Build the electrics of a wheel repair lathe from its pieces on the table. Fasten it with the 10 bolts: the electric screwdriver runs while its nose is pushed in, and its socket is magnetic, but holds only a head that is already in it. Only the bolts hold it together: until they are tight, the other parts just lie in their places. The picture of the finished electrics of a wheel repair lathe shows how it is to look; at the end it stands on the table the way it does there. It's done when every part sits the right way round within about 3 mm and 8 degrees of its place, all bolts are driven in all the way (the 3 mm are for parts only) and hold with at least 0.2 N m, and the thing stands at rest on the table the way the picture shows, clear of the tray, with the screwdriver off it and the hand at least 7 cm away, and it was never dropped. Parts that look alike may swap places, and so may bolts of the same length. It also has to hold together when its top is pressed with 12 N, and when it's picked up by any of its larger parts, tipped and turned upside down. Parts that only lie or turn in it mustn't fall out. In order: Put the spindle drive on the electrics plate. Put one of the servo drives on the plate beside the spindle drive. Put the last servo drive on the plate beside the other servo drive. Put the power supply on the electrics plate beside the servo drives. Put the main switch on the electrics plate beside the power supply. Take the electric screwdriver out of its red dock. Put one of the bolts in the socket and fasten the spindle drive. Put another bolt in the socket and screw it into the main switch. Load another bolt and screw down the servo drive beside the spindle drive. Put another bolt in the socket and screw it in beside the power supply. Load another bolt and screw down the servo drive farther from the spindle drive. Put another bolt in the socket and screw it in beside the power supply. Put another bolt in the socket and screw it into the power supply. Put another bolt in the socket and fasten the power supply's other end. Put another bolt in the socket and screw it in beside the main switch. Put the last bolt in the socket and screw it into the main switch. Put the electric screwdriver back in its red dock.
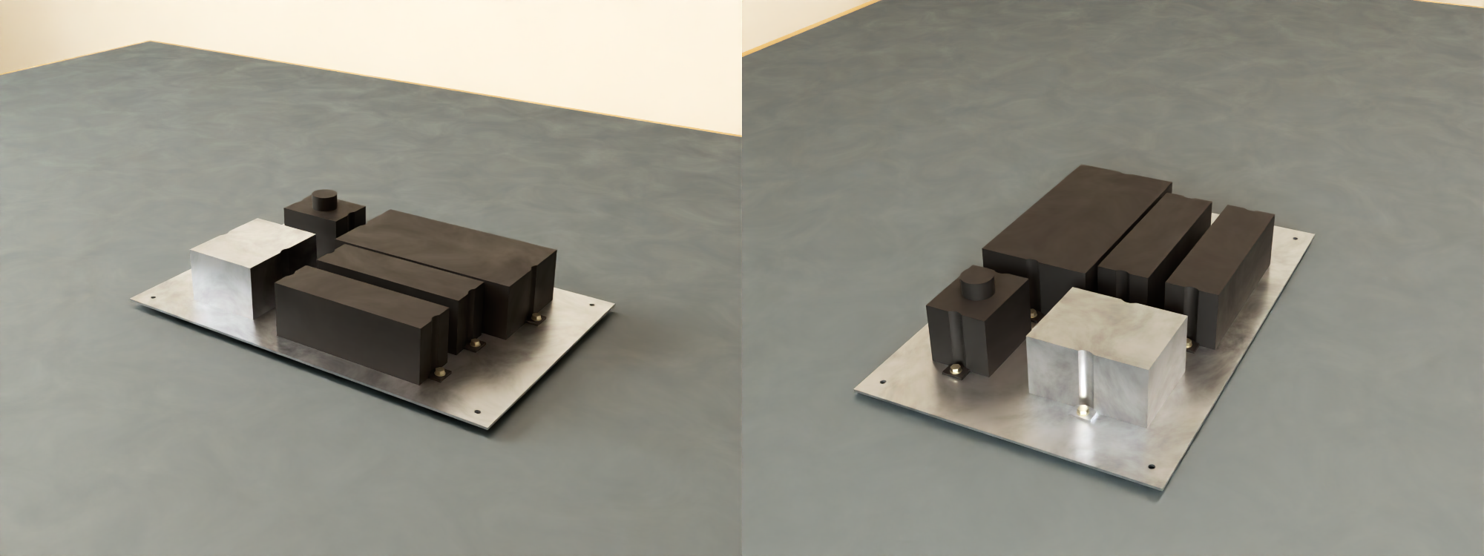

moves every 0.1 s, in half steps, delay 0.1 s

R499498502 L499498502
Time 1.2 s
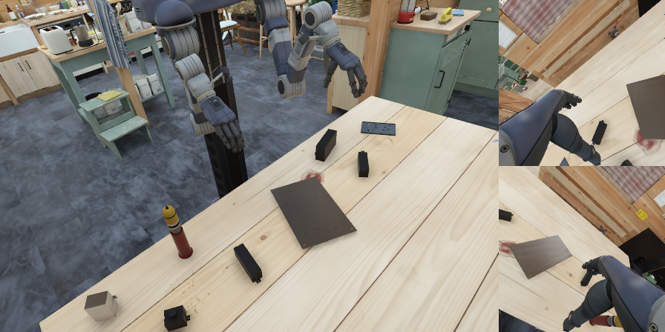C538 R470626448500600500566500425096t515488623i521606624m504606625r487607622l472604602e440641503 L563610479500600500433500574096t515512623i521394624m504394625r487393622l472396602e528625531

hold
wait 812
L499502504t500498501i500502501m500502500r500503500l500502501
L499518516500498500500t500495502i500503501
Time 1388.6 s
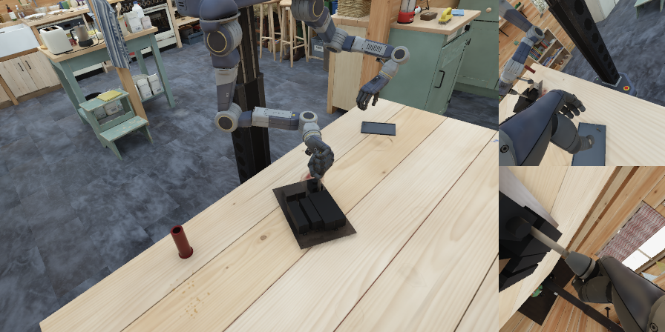C538 R533657431445513418583508445000t535564603i520537569m505536568r491534562l477538554e464640506 L617674563500600499597500524049t515485625i521421626m504421625r487421622l473419609e590614615

hold
hold
Rm500508491
Rl502500500
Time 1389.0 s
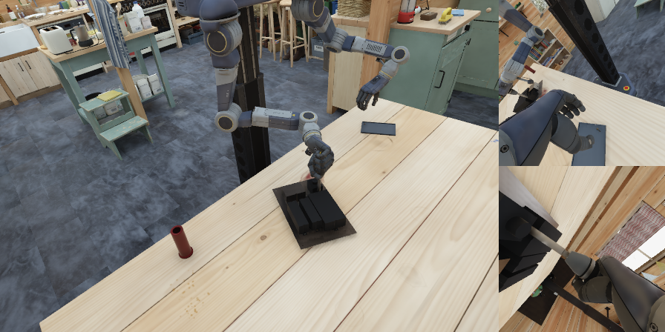C538 R533657431445513418583508445000t535564603i520537569m505536568r491534562l477538554e464640506 L617674563500600499597500524049t515485625i521421626m504421625r487421622l473419609e590614615

Rr499508491
R496520502
Rm501508492
hold
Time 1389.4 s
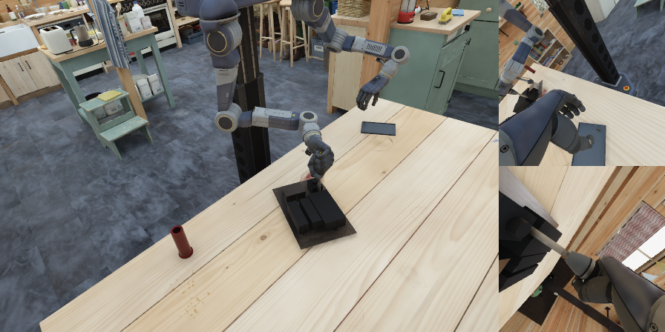C538 R533657431445513418583508445000t535564603i520537569m505536568r491534562l477537554e464640506 L617674563500600499597500524049t515485625i521421626m504421625r487421622l473419609e590614615

hold
hold
hold
hold
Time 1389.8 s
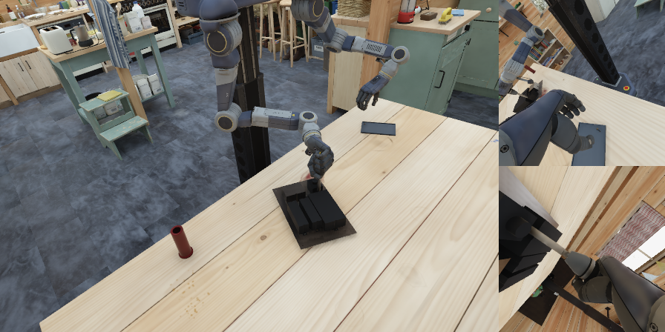C538 R533657431445513418583508445000t535564603i520537569m506536568r491534562l477537554e464640506 L617674563500600499597500524049t515485625i521421626m504421625r487421622l473419609e590614615

hold
hold
hold
Rl501501500
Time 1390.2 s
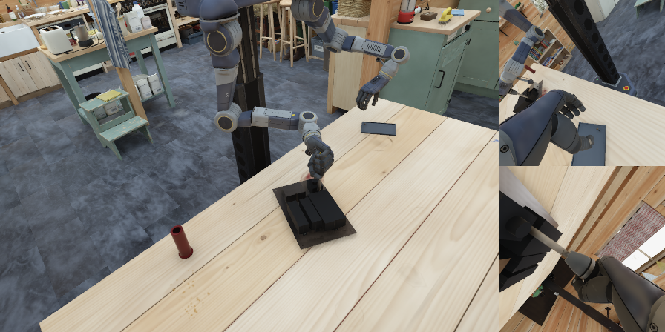C538 R533657431445513418583508445000t535564603i520537569m506536568r491534562l477537554e464640506 L617674563500600499597500524049t515485625i521421626m504421625r487421622l473419609e590614615

hold
hold
hold
Rm500508491l502501500
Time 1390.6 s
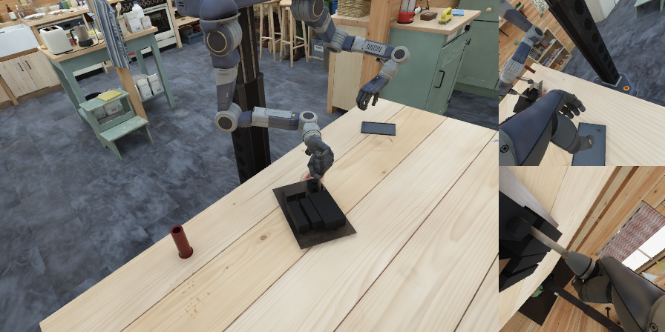C538 R533657431445513418583508445000t535564603i520537569m506536568r491534562l477537555e464640506 L617674563500600499597500524049t515485625i521421626m504421625r487421622l473419609e590614615

hold
hold
hold
hold
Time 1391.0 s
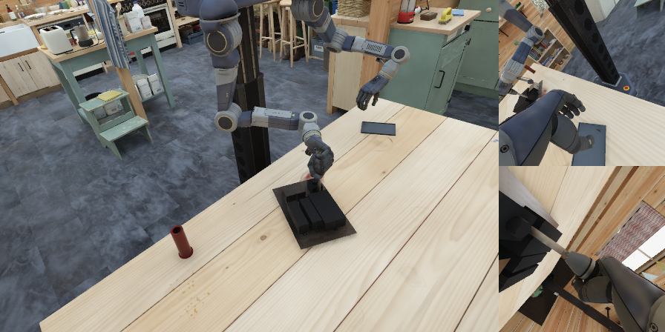C538 R533657431445513418583508445000t535564603i520537569m506536568r491534562l477537555e464640506 L617674563500600499597500524049t515485625i521421626m504421625r487421622l473419609e590614615

hold
hold
hold
hold
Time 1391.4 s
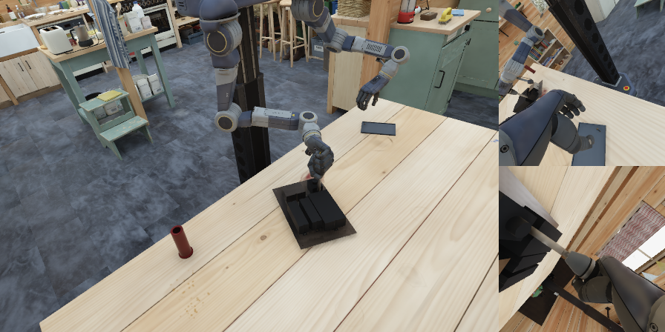C538 R533657431445513418583508445000t535564603i520537569m506536568r491534562l477537555e464640506 L617674563500600499597500524049t515485625i521421626m504421625r487421622l473419609e590614615

hold
hold
hold
hold
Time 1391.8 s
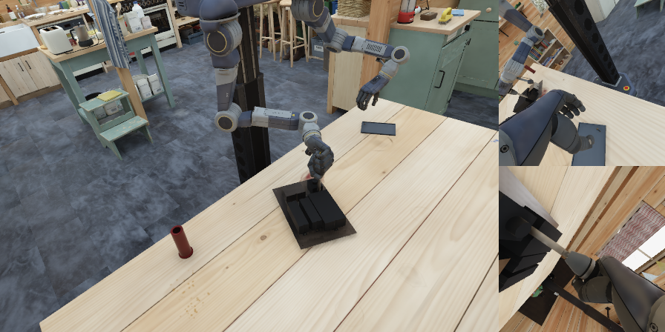C538 R533657431445513418583508445000t535564603i520537569m506536568r491534562l477537555e464640506 L617674563500600499597500524049t515485625i521421626m504421625r487421622l473419609e590614615

hold
hold
hold
hold
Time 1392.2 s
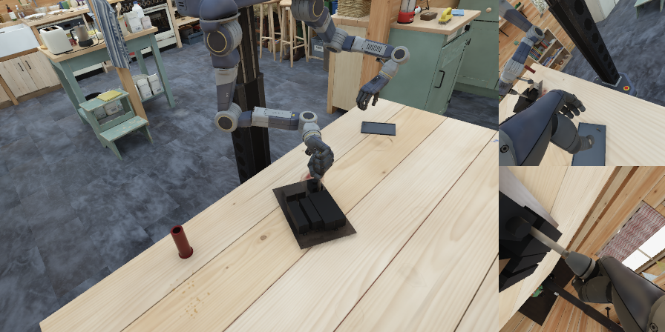C538 R533657431445513418583508445000t535564603i520537569m506536568r491534562l477537555e464640506 L617674563500600499597500524049t515485625i521421626m504421625r487421622l473419609e590614615

hold
Rm499508492
Rl501501499
hold
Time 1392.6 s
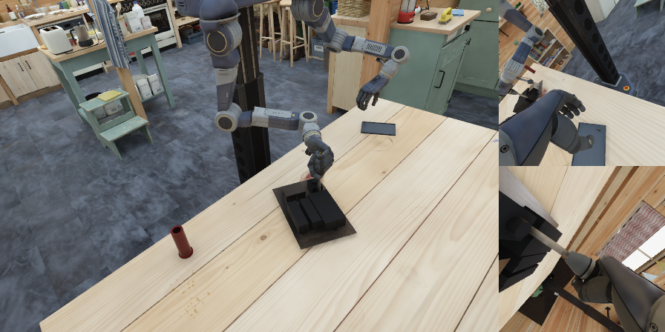C538 R533657431445513418583508445000t535564603i520537569m505536568r491534562l477537555e464640506 L617674563500600499597500524049t515485625i521421626m504421625r487421622l473419609e590614615

Rm500508492
hold
hold
hold
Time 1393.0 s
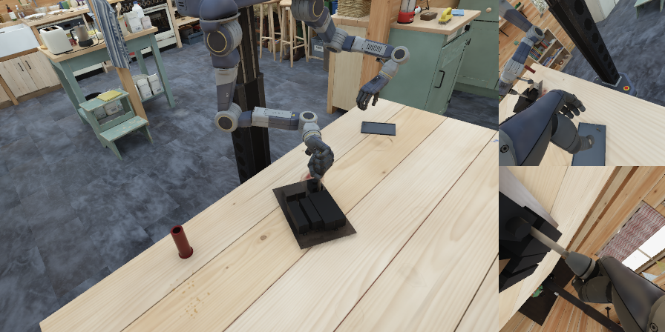C538 R533657431445513418583508445000t535564603i520537569m505536568r491534562l477537554e464640506 L617674563500600499597500524049t515485625i521421626m504421625r487421622l473419609e590614615

Rl502501500
hold
Rm501508492
hold
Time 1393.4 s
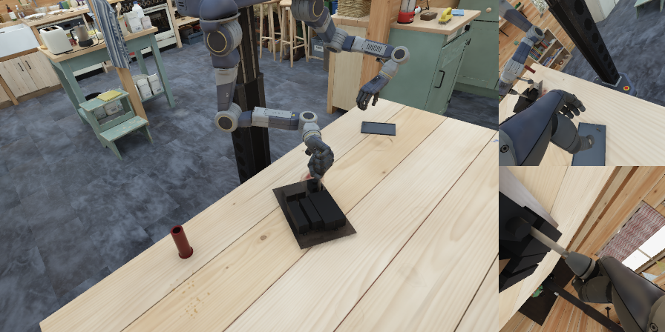C538 R533657431445513418583507445000t535564603i520537569m505536568r491534562l477537554e464640506 L617674563500600499597500524049t515485625i521421626m504421625r487421622l473419609e590614615

hold
hold
hold
hold
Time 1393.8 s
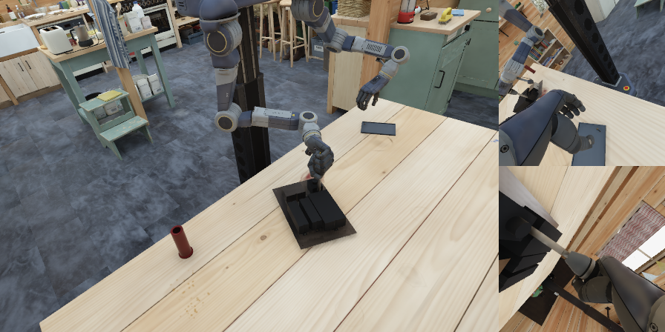C538 R533657431445513418583508445000t535564603i520537569m506536568r491534562l477537554e464640506 L617674563500600499597500524049t515485625i521421626m504421625r487421622l473419609e590614615

Ri500508489
hold
hold
hold
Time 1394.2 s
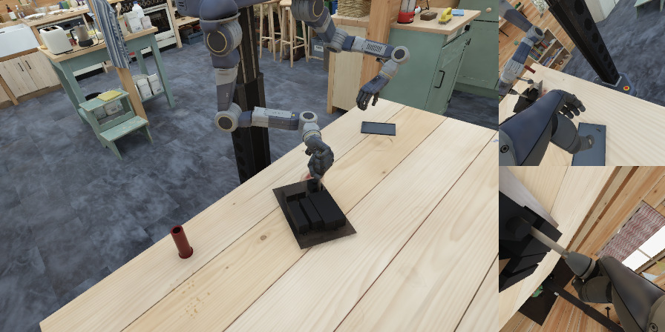C538 R533657431445513418583508445000t535564603i519537569m506536568r491534562l477537554e464640506 L617674563500600499597500524049t515485625i521421626m504421625r487421622l473419609e590614615

hold
Ri501508489
Rm500508491l502500500
hold
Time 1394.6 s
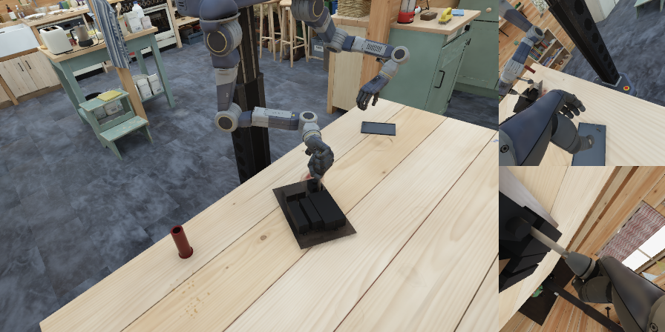C538 R533657431445513418583507445000t535564603i519537569m506536568r491533562l477537554e464640506 L617674563500600499597500524049t515485625i521421626m504421625r487421622l473419609e590614615

hold
Rr500508492
hold
hold
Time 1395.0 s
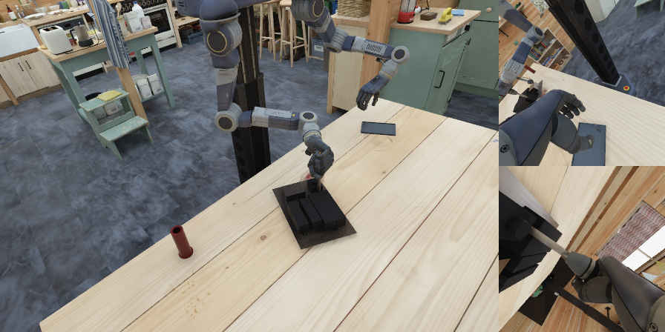C538 R533657431445513418583508445000t535564603i520537569m506536568r491533562l477537555e464640506 L617674563500600499597500524049t515485625i521421626m504421625r487421622l473419609e590614615

hold
Rl502501500
hold
Ri502508489
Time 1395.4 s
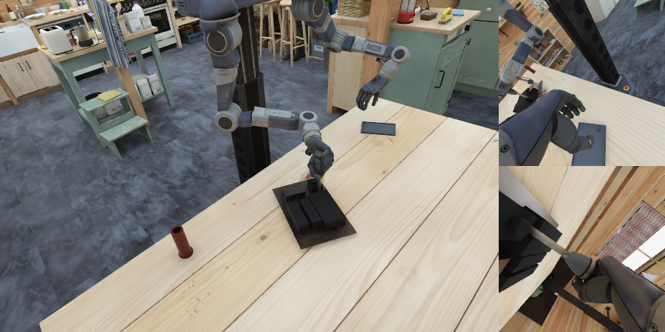C538 R533657431445513418583508445000t535564603i520537569m506536568r491533562l477537555e464640506 L617674563500600499597500524049t515485625i521421626m504421625r487421622l473419609e590614615

hold
hold
hold
hold
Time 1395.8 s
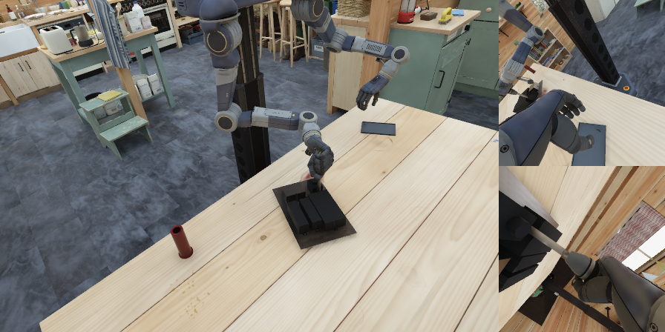C538 R533657431445513418583508445000t535564603i520537569m506536568r491533562l477537555e464640506 L617674563500600499597500524049t515485625i521421626m504421625r487421622l473419609e590614615

hold
R498516503l501502499
R498512503r499508491
R498508503i501508489
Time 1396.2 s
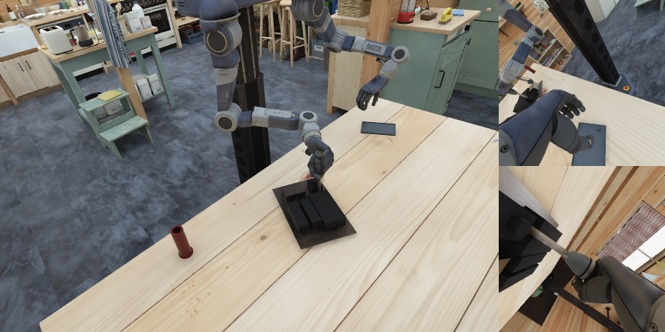C538 R533657431445513418583508445000t535564603i520537569m506536568r491533562l477537554e464640506 L617674563500600499597500524049t515485625i521421626m504421625r487421622l473419609e590614615

R499504502
R497500501
R497496501m499508492l502501500
R497494501i500508490
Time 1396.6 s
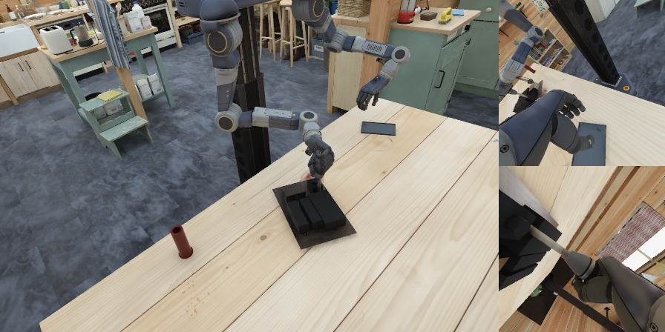C538 R533656431445512418583508445000t535564603i520537569m506536568r491533562l477538554e464640506 L618674563500600499597501524049t515485625i521421626m504421625r487421622l473419609e590614615

R497494501501500503500
R497492501
R497490501
R496492499
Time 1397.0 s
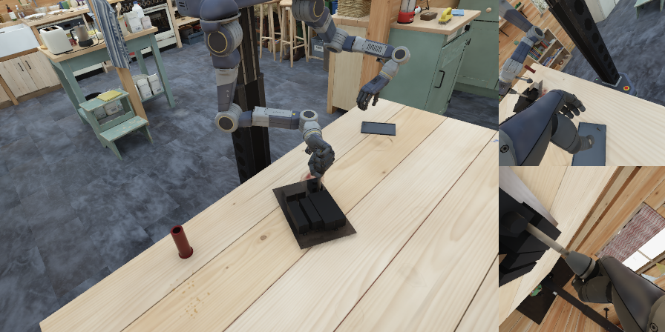C538 R533655431444511418583510445000t535564603i520537569m505536568r491533562l477537554e464640506 L618674562500600499597501524049t515485625i521421626m504421625r487421622l473419609e589614615

R496494499
hold
Ri501508489
hold
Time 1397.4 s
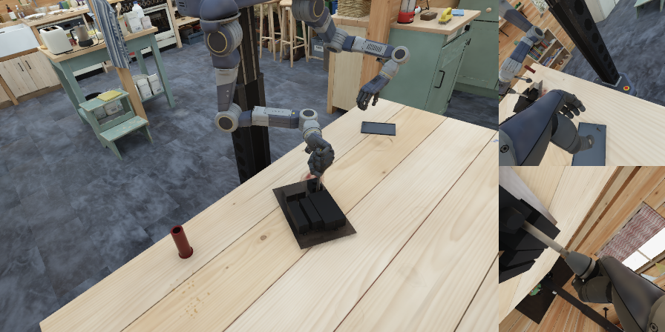C538 R533654431444511418583510445000t535564603i520537569m505536568r491533562l477537554e464640506 L617674562500600499597501524049t515485625i521421626m504421625r487421622l473419609e589614615

Rr499508492
Rm500508491 L497500501
Rl502500500
hold
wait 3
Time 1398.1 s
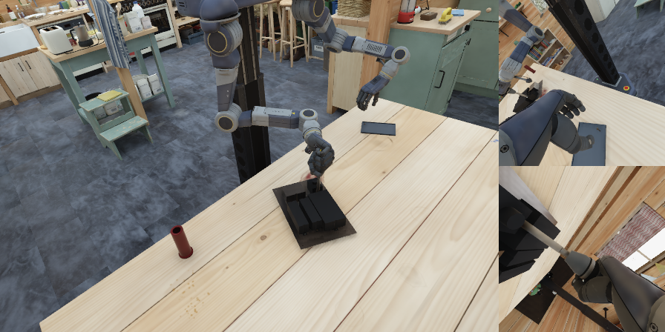C538 R533654431444511418583510445000t535564603i520537569m506536568r491533562l477537555e464640506 L617674562500600499597501524049t515485625i521421626m504421625r487421622l473419609e589614615

Rl501501499
hold
hold
hold
Rl502501500
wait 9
Rl501502499
hold
hold
hold
hold
Rl502501500
hold
hold
hold
hold
hold
hold
Rl501500500
Rm500508492r498508491
hold
hold
Rl502501499
hold
hold
Rr499508492
hold
Rl502501500
hold
hold
hold
Rr500508491
Rm500508491l501501500
hold
hold
hold
hold
hold
Rr499508492
Rl502501499
R498496499
R499492497503500499500
R501486496504500498500
R502476494506500499500
R501468491507500500500r498508492
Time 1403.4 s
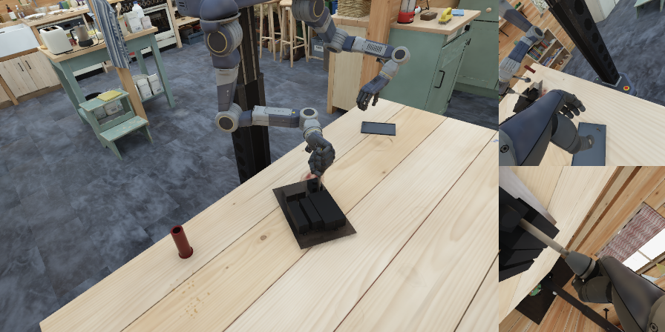C538 R533652430444512418583510445000t535564603i520537569m506536568r491533562l477537554e465640506 L617674562500600499597501524049t515485625i521421626m504421625r487421622l473419609e589614615

R499466490
R499468490503500499500
R499472494m499508491
R498480499
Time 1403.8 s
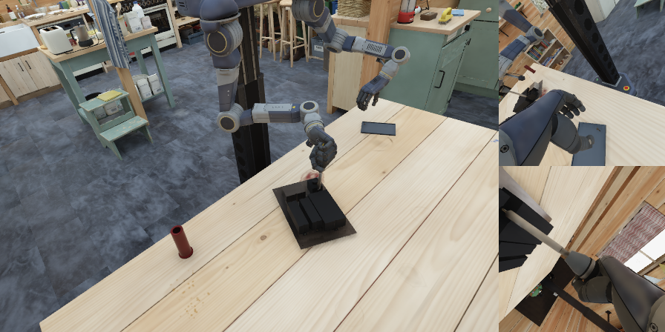C538 R534646428444514418583512446000t535564603i520537569m506536568r490533562l477537554e467641505 L617674562500600499597501524049t515485625i521421626m504421625r487421622l473419609e589614615

R497486501
R497490501
R498492499r499508492
hold
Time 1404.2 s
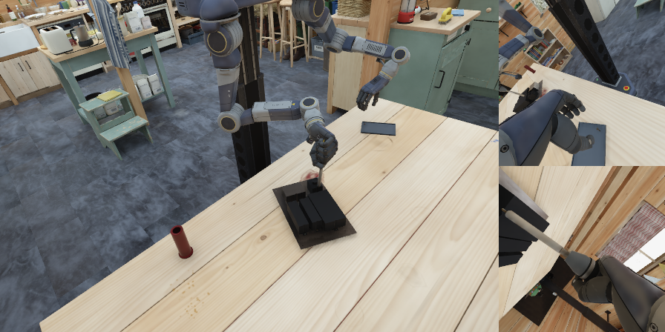C538 R534643428444514418583513446000t535564603i520537569m505536568r490533562l477537554e467641505 L617674562500600499597501524049t515485625i521421626m504421625r487421622l473419609e589614615

R497496501
hold
Rr500508491l501502500
hold
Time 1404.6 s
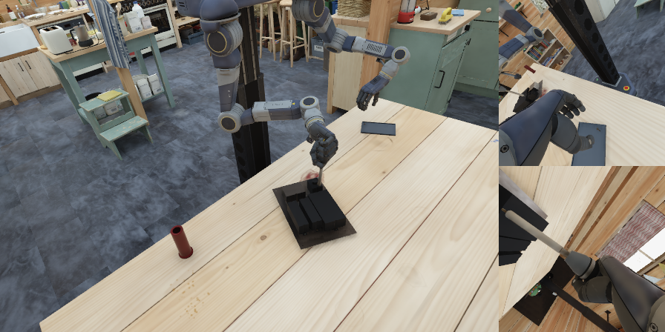C538 R534643428444514418583512446000t535564603i520537569m505536568r491533562l477538555e467641505 L617674562500600499597501524049t515485625i521421626m504421625r487421622l473419609e589614615

hold
Rl502501500
hold
Rm500508492
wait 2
Ri500507488
Rr499508491
hold
Rl501500500
hold
Rm500508491
Rl502501499
Ri501508489
hold
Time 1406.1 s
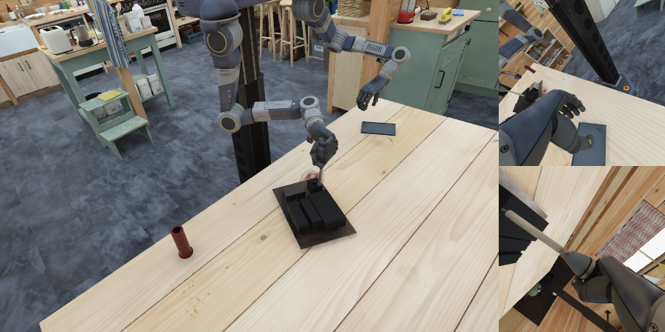C538 R534643428444514418583513446000t535564603i520536568m506536568r491533562l477537555e467641505 L617674562500600499597501524049t515485625i521421626m504421625r487421622l473419609e589614615

Rr498508492
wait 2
Rr499508492
hold
Rm500508492
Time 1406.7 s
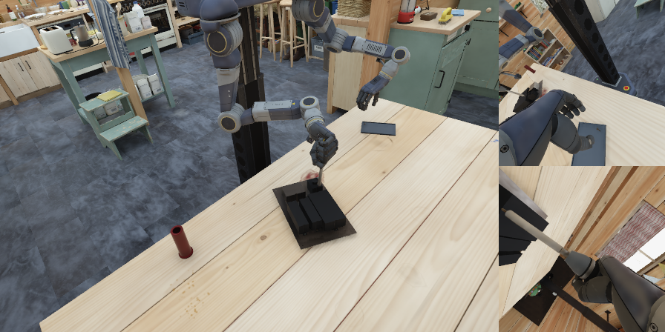C538 R534643428444514418583513446000t535564603i520536568m506536568r490533562l477537554e467641505 L617674562500600499597501524049t515485625i521421626m504421625r487421622l473419609e589614615

hold
hold
Rl502501500
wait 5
Ri500508490
Rr500508492
Rm499508492
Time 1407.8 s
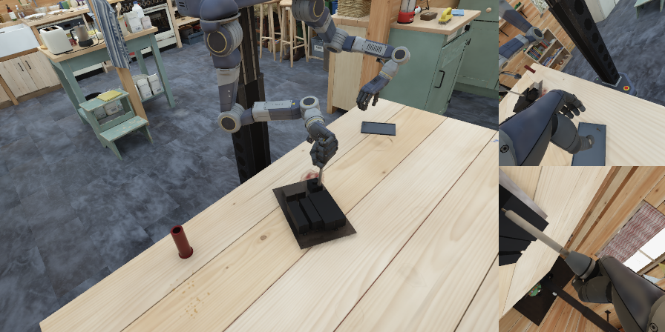C538 R534643428444514418583513446000t535564603i520537569m506536568r490533562l477537554e467641505 L617674562500600499597501524049t515485625i521421626m504421625r487421622l473419609e589614615

hold
Rr499508492
hold
Ri501508489
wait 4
Rm500508491
Rl501501500
hold
hold
hold
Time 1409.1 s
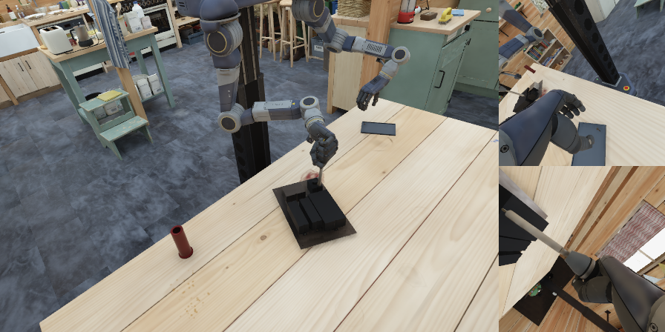C538 R534643428444514418583513446000t535564603i520537569m505536568r491533562l477537555e467641505 L617674562500600499597501524049t515485625i521421626m504421625r487421622l473419609e589614615

hold
hold
hold
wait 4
Rl502501499
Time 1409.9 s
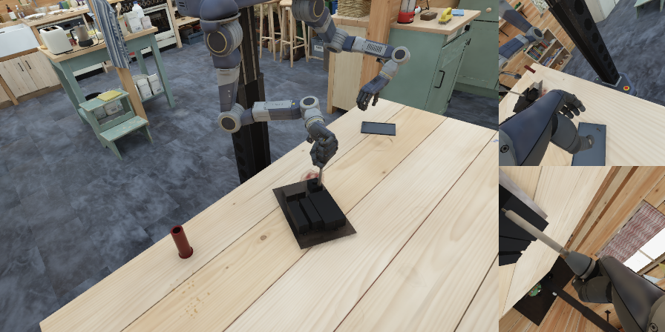C538 R534643428444514418583513446000t535564603i520537569m505536568r490533562l477537554e467641505 L617674562500600499597501524049t515485625i521421626m504421625r487421622l473419609e589614615

hold
hold
Rr498508491
hold
hold
hold
hold
Rr499508491
hold
hold
hold
hold
Rl502501500
hold
Rr500508492
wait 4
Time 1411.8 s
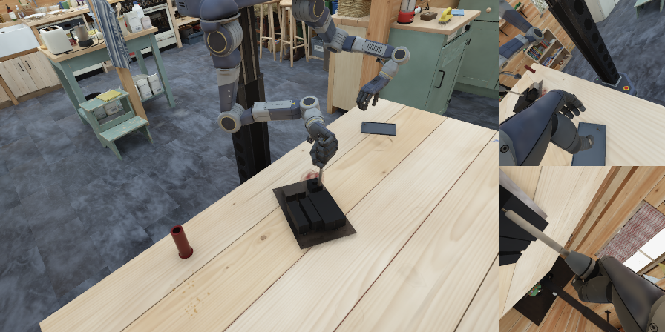C538 R534643428444514418583513446000t535564603i520537569m505536568r491533562l477537554e467641505 L617674562500600499597501524049t515485625i521421626m504421625r487421622l473419609e589614615

hold
hold
hold
R497502501r499508491
R494514501
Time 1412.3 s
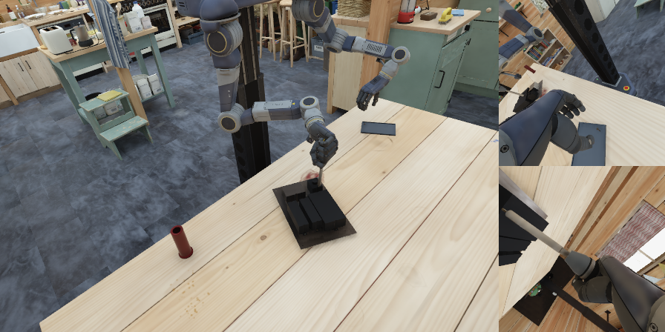C538 R534643428444514418583512446000t535564603i520537569m505536568r491533562l477537554e467641505 L617674562500600499597501524049t515485625i521421626m504421625r487421622l473419609e589614615

R493528503
R495532504
R497530505
R498526503
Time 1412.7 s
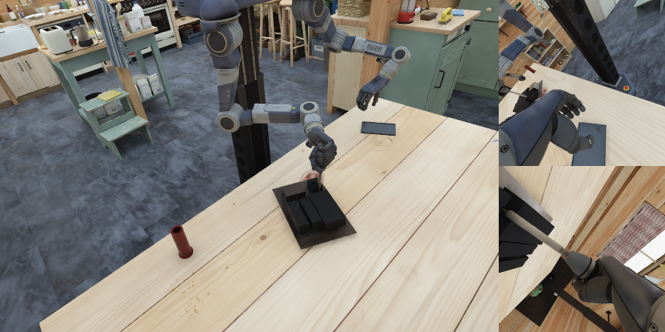C538 R533649428444514418583512446000t535564603i520537569m505536568r491533562l477537554e466640506 L617674562500600499597501524049t515485625i521421626m504421625r487421622l473419609e589614615

R497524505
R496520509r498508492
R495514511501500498500
R494508506
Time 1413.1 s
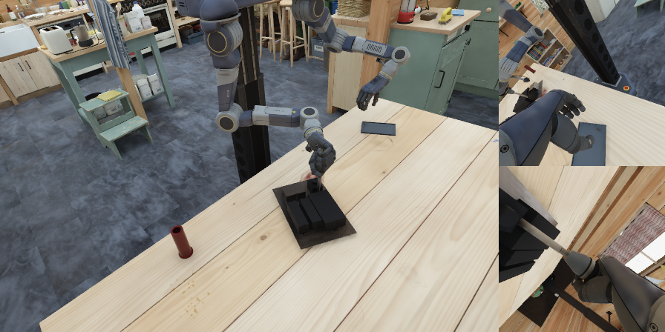C538 R533654430444514418583512446000t535564603i520537569m505536568r490533562l477537554e465640506 L618674562500600499597501524049t515485625i521421626m504421625r487421622l473419609e589614615

R494508501
R496508499m500508491
R498508499
R498506496
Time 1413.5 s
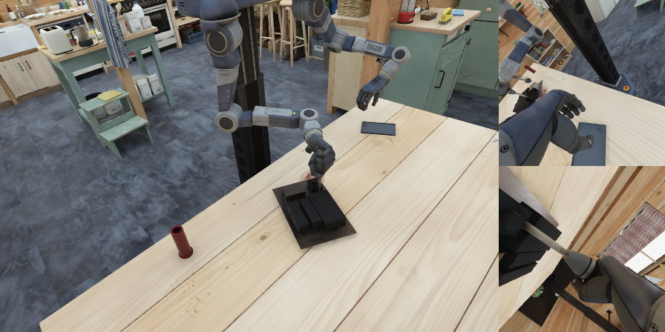C538 R533655430444514418583511445000t535564603i520537569m506536568r490533562l477537554e465640506 L617674563500600499597501524049t515485625i521421626m504421625r487421622l473419609e589614615

R499504494r499508491
R499502494
R499502494i501508489r500508491
R499502494
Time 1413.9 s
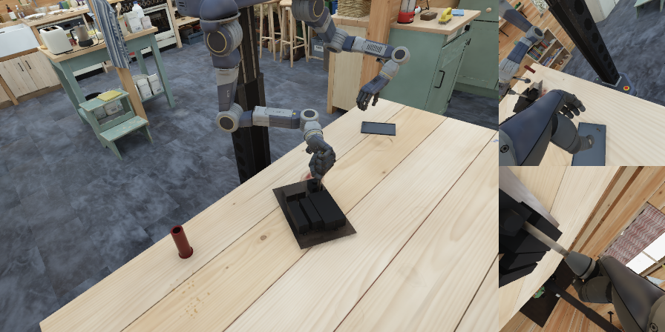C538 R533656429444515418583512446000t535564603i520537569m506536568r490533562l477537554e465640506 L617674563500600499597501524049t515485625i521421626m504421625r487421622l473419609e589614615

R499502494
R499500494
hold
R497498501
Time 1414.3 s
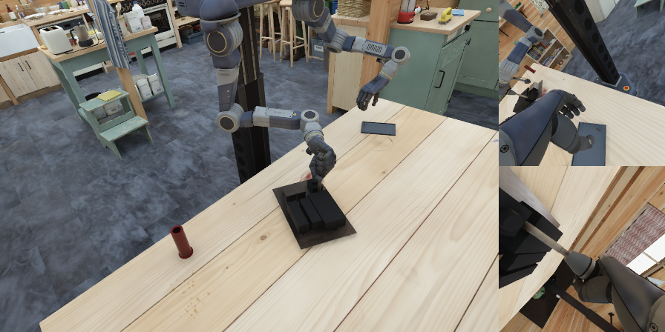C538 R533656428444515418583513446000t535564603i520536569m506536568r491533562l477537554e466640506 L618674562500600499597501524049t515485625i521421626m504421625r487421622l473419609e589614615

R497500505m500508492
R496500507
R496498507
hold
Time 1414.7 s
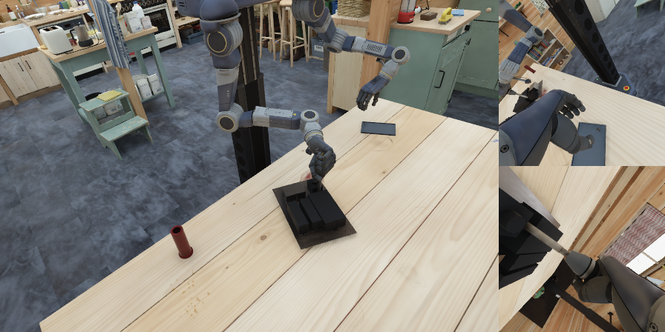C538 R533656429444514418583512446000t535564603i520537569m506536568r491533562l477537554e465640506 L617674563500600499597501524049t515485625i521421626m504421625r487421622l473419609e589614615

hold
Rr499508492
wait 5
R496498502498500499500r498508492
R496498507497500498500
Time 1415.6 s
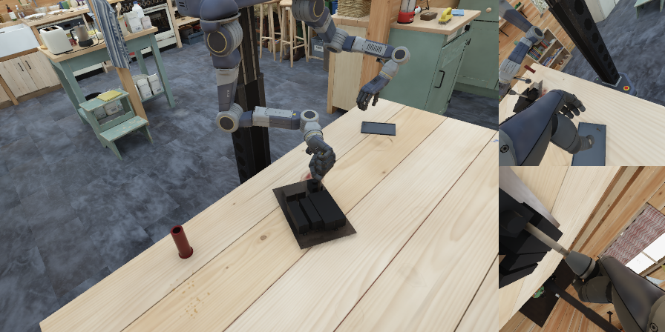C538 R533656429444514418583511446000t535564603i520537569m506536568r491533562l477537554e465640506 L617674562500600499597501524049t515485625i521421626m504421625r487421622l473419609e589614615

R495500511494500498500
R493500510494500498500
R492502509497500498500i501508490m499508491
R493506507496500499500
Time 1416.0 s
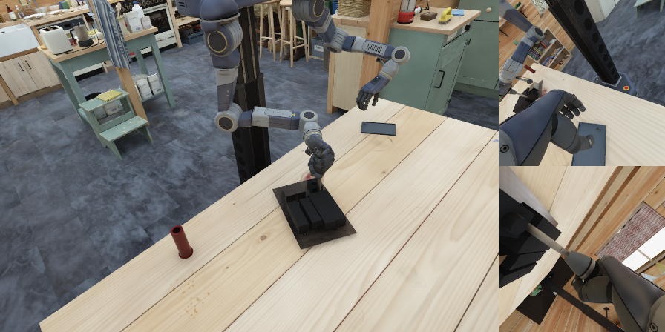C538 R532656431445511418583508445000t535564603i520537569m506536568r490533562l477537554e464640506 L617674563500600499597501524049t515485625i521421626m504421625r487421622l473419609e589614615

R494508506496500499500
R495512504r499508491
R495512504
R496508502499500502500
